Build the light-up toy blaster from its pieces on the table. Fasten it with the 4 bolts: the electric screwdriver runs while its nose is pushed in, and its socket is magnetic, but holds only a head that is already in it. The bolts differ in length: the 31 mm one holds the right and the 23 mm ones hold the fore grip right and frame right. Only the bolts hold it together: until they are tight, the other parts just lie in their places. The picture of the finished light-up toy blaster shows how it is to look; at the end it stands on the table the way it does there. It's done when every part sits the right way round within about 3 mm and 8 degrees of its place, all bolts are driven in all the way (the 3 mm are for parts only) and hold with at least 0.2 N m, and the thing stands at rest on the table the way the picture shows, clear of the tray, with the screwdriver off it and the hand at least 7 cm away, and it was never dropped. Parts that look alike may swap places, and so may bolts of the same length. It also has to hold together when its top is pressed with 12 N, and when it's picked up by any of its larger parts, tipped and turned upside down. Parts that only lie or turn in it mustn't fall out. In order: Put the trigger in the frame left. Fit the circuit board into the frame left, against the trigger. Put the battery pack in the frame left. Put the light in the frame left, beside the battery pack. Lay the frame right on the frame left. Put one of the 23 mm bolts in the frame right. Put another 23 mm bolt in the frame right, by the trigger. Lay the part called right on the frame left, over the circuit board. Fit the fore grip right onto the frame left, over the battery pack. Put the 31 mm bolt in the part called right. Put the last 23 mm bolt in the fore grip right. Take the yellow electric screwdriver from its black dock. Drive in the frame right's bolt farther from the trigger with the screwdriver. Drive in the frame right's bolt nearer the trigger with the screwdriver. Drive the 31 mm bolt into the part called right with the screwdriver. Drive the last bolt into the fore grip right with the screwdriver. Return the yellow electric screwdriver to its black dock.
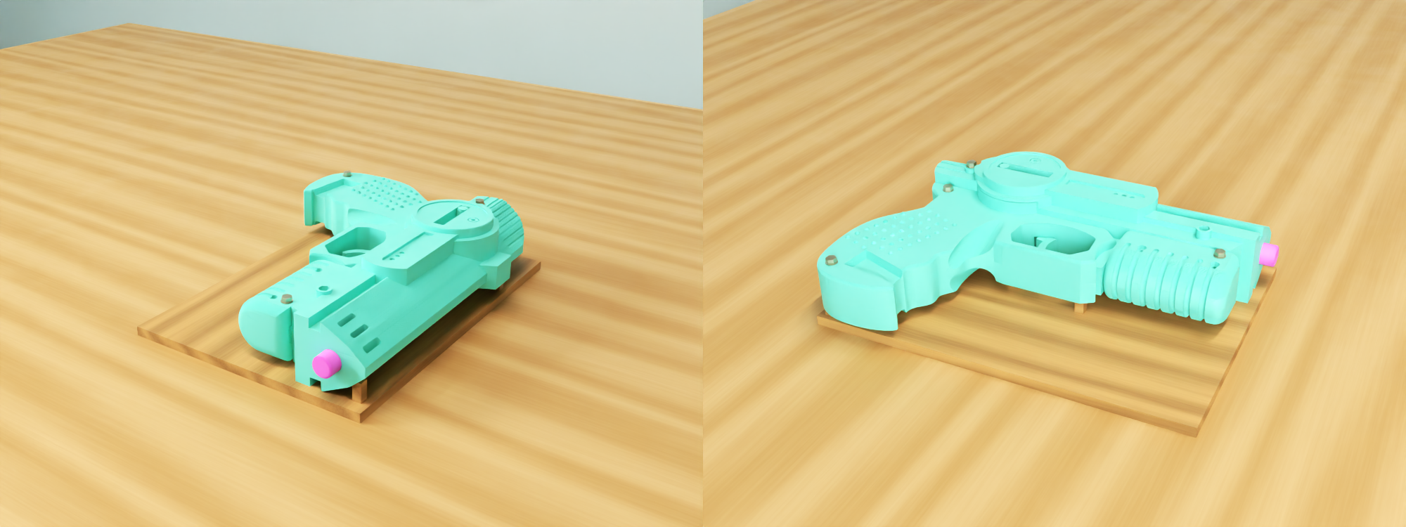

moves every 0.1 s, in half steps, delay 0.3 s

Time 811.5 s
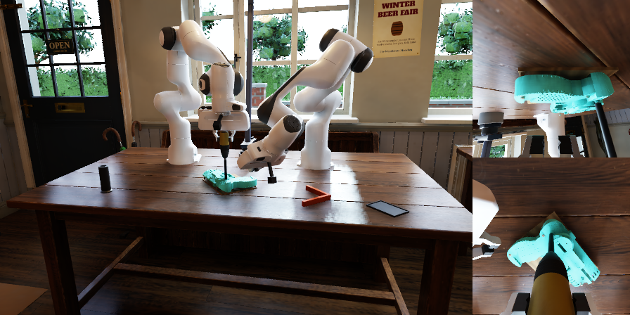C515 R487566566500600500402500522036e438461660 L514596563456572554417491445012e609482590

hold
hold
hold
hold
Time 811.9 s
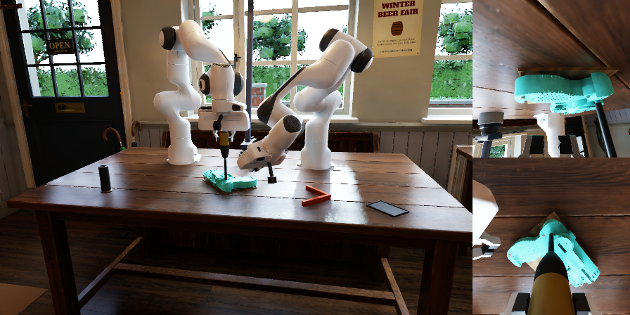C515 R487566566500600501402500522036e438461660 L514596563456572554417491445012e609482590

R498512501
hold
hold
R498510501
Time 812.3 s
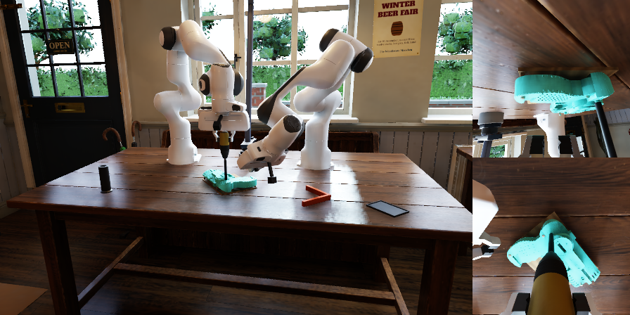C515 R487566566500600501402500522036e438461660 L514596563456572554417491445012e609482590

hold
hold
hold
hold
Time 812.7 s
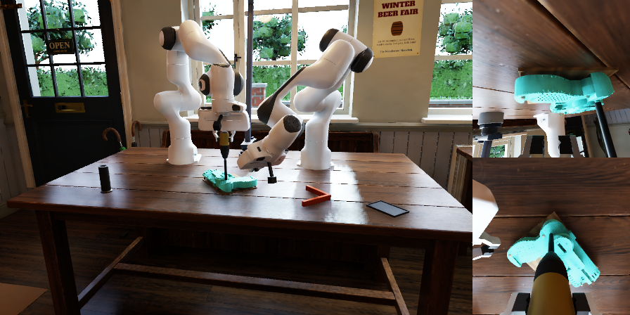C515 R487566566500600501402500522037e438461660 L514596563456572554417491445012e609482590

hold
hold
hold
hold
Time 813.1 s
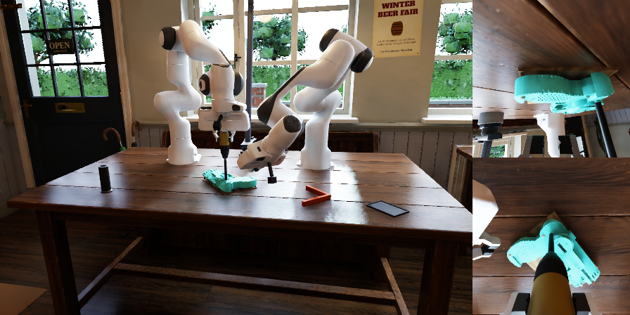C515 R487566566500600501402500522037e438461660 L514596563456572554417491445012e609482590

hold
hold
hold
hold
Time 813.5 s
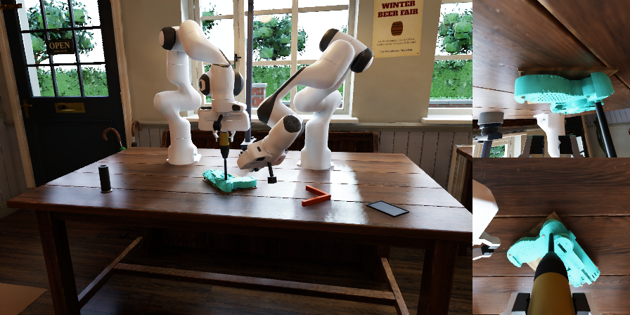C515 R487566566500600501402500522037e438461660 L514596563456572554417491445012e609482590

hold
hold
hold
hold
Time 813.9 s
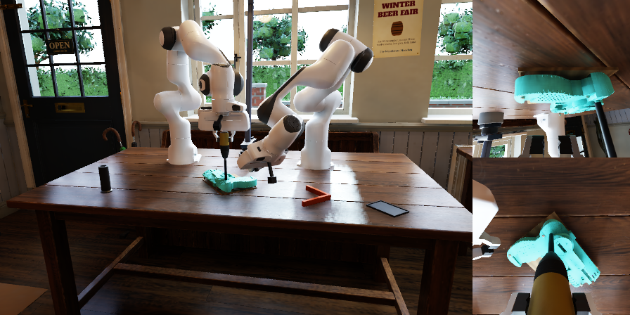C515 R487566566500600501402500522037e438461660 L514596563456572554417491445012e609482590

hold
hold
hold
hold
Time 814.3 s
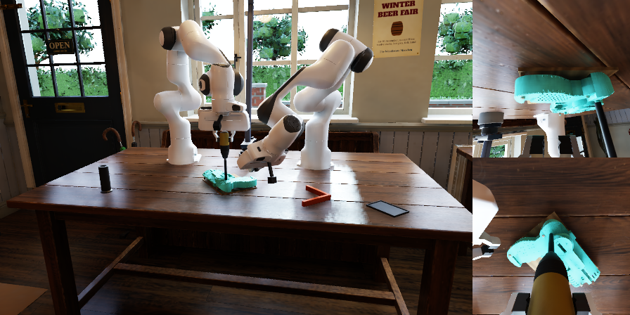C515 R487566566500600501402500522037e438461660 L514596563456572554417491445012e609482590

hold
hold
hold
hold
